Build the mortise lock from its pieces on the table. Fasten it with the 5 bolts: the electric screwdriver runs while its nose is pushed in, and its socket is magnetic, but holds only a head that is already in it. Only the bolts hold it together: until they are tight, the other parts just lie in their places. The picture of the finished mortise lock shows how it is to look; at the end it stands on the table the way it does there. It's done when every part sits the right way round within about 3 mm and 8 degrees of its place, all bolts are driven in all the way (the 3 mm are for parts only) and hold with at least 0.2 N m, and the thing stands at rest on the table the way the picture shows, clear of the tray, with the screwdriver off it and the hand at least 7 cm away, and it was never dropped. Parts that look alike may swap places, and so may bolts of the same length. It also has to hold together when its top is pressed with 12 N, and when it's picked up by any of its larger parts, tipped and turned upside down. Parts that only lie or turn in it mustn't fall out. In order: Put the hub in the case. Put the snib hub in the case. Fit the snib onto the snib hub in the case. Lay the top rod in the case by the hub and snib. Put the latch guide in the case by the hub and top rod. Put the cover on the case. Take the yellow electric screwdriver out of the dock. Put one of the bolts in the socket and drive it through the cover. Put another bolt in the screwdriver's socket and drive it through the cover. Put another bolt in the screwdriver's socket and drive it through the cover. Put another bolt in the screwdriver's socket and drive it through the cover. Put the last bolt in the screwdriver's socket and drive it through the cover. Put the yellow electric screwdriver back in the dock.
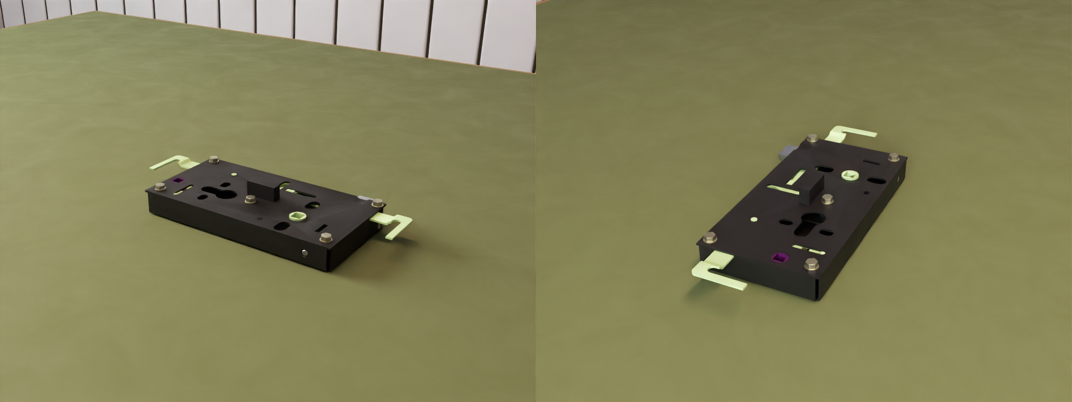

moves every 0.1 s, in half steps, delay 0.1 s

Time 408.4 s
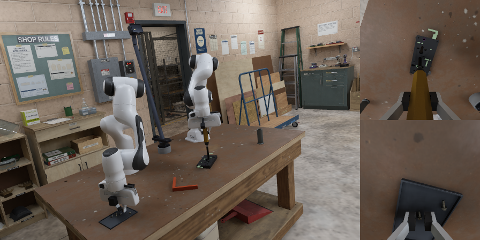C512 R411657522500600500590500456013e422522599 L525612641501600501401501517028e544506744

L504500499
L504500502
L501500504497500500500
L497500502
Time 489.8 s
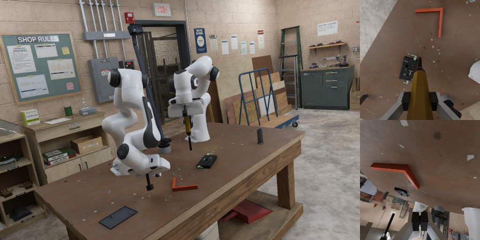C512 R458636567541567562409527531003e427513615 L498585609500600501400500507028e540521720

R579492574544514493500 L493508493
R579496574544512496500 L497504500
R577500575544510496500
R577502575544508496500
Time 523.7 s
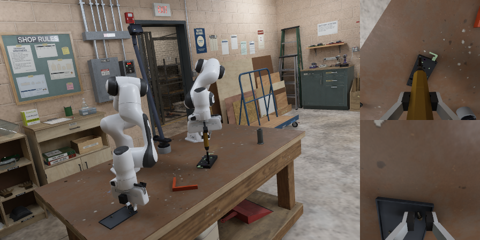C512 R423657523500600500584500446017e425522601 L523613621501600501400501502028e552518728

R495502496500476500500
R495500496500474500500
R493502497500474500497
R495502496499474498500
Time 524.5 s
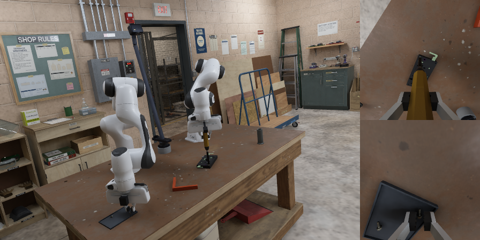C512 R421658521500600500598500480011e421522598 L523613621501600500400501502028e552518728

R500506500500496500500
R498506501
hold
R500502500
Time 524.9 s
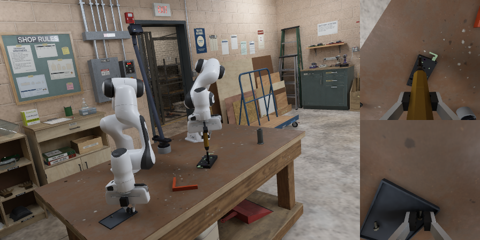C512 R420659521500600500599500483011e421523598 L523613621501600501400501502028e552518728

R500502500
hold
R500502500
hold
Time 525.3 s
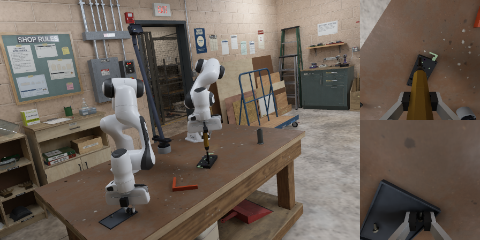C512 R420660521500600500599500483011e421523598 L523613621501600501400501502028e552518728

R500502500
hold
R502502499
hold
R500500500
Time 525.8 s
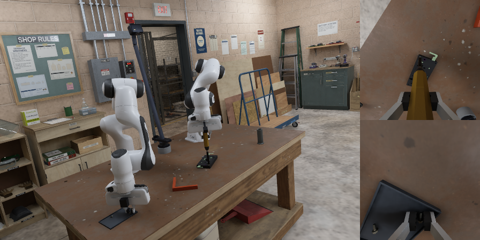C512 R421660521500600500599500483011e421524597 L523613621501600501400501502028e552518728

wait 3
R500500500500500500497
hold
R500500500500500500508
R500500500500500500497
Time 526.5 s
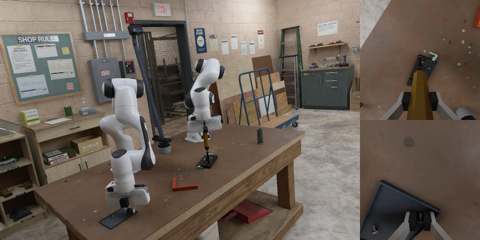C512 R420660521500600500599500483009e421523597 L523613621501600501400501502028e552518728

hold
hold
hold
hold
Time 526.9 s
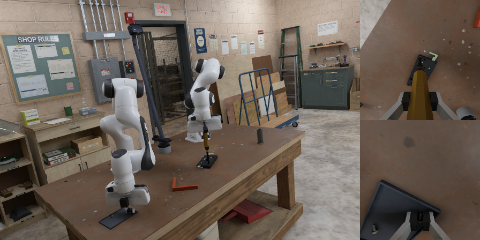C512 R420660521500600500599500483008e421523597 L523613621501600501400501502028e552518728

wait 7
R500498500
R496498498
R492498499
R484500499
R482500498
R484500499
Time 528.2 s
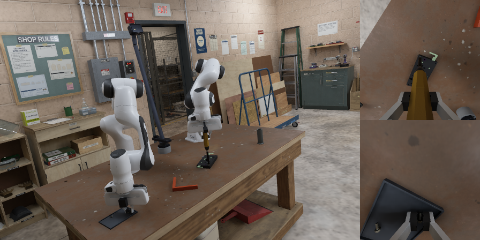C512 R419660521500600500599500483008e420523597 L523613621501600500400501502028e552518728

R493500500500500500505e503502500
R500502500
hold
hold
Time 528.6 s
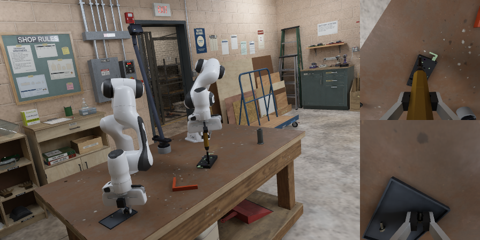C512 R417660521500600500599500484013e420523597 L523613621501600501400501502028e552518728

hold
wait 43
R500496500
R498494501500502500500
R501492504500504500500
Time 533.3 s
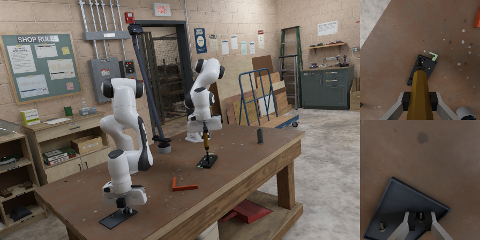C512 R417660521500600500599500483013e420523597 L523613621501600501400501502028e552518728

R502492506500506500500
R505492507500506500500
R502494506500506500500
R502496506500506500500
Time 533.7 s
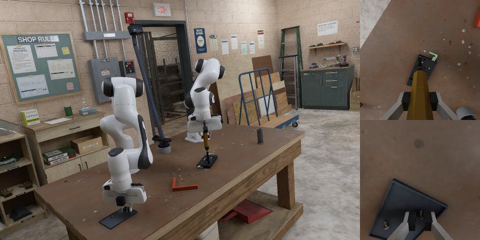C512 R417658522500600500598500479013e420522599 L523613621501600501400501502028e552518728

hold
R501498502
hold
hold
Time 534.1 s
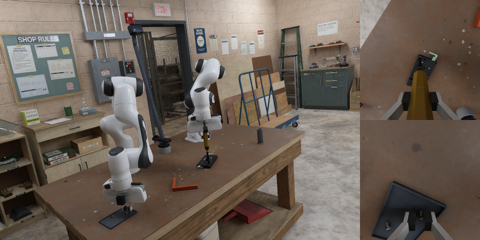C512 R417657523500600500597500477013e420521599 L523613621501600501400501502028e552518728

hold
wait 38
R500502500500502500500
R502506499500504500500
R503510500502506499497
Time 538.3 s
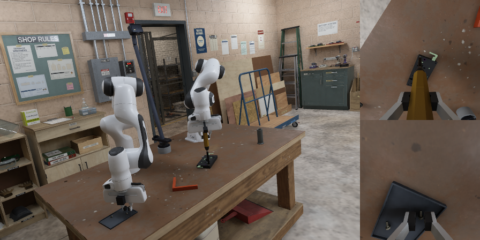C512 R417658523500600500597500476013e420521599 L523613621501600500400501502028e552518728

R503510500500504500496
R500508500500502500508
R501506502500502500497
hold
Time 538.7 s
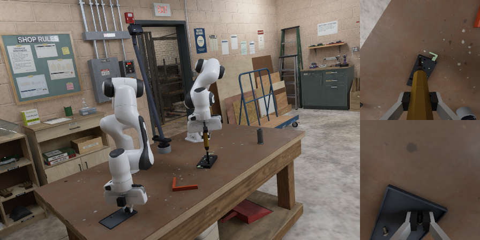C512 R418660523500600500596500473010e421523598 L523613621501600501400501502028e552518728

R500502500500500500497
R499500498
R499500496
R498500494
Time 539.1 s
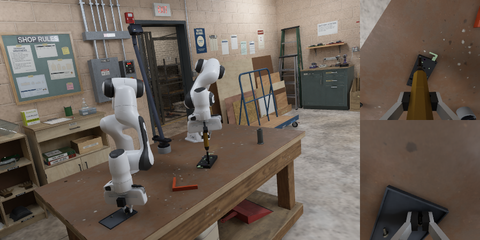C512 R418660523500600500596500473007e421523598 L523613621501600500400501502028e552518728

R498500494
R499500496
R500500497
R500502500
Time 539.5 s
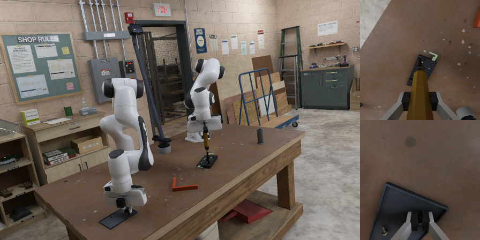C512 R417660522500600500596500473007e421523597 L523613621501600501400501502028e552518728

R500502500
hold
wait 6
R500500500500500500497
hold
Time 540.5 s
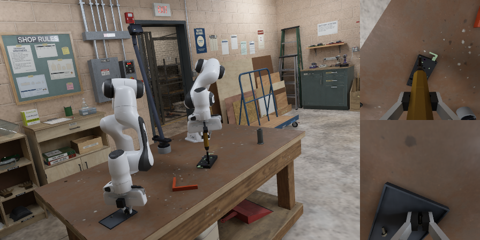C512 R417660522500600500596500473007e421524597 L523613621501600501400501502028e552518728

hold
hold
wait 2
R500500500500500500508
hold
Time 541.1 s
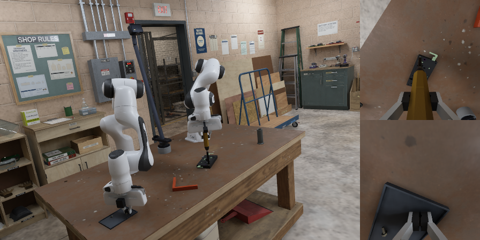C512 R417660522500600500596500473003e421524597 L523613621501600501400501502028e552518728

hold
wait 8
R500498500 L500494500
R500492500 L500488500
R500484500 L496476498
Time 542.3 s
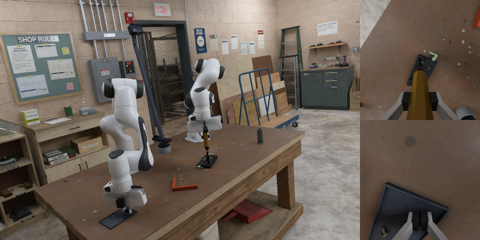C512 R417660522500600500596500473003e421523597 L523613621500600501400500502028e552517728

R502478503502502499500 L492466496
R509472509503510498500 L481452491
R516468516508518497500 L470442485
R524466524513530494500 L454434473
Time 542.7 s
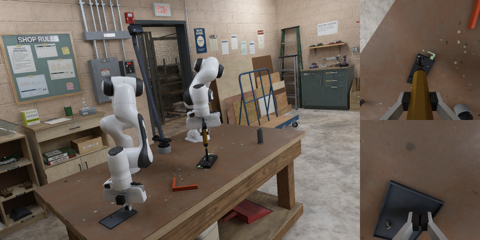C512 R419655523501600501595499468003e420519601 L520605620500600500400500502028e549515730

R532470536517544493500 L444432469
R541472545524554493500e506480530 L436434464
R550474553530562494500 L434438461
R553474555532564497500 L439454465
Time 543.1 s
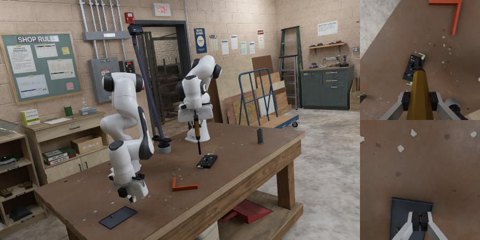C512 R426649531509599514578501437003e421515607 L508591613500600501400500502028e544518724

R553474555533564499500 L448470471
R552476554537564501500 L462488478
R552478554538562502500 L475498486
R555480554539560507500 L490506492
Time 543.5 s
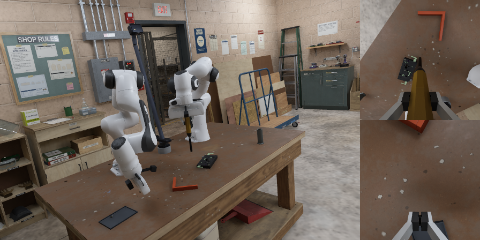C512 R436644541519594528545518412003e420512611 L499585608501600501400501502028e540521720

R553482555541560510500 L496506498
R553484555544558511500 L500504500
R552484554545556512500
R552486554546554517500
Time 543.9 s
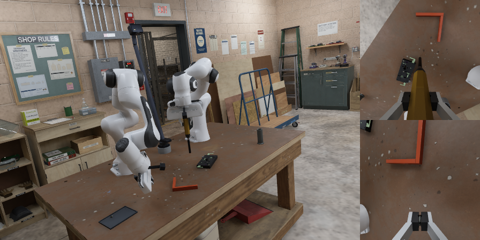C512 R449640555530583546496550413003e421511613 L497587607501600501400501502028e539522719

R553486555548552520500
R555488557549550522500
R553490555550548523500e522510499
R552494554552544525500
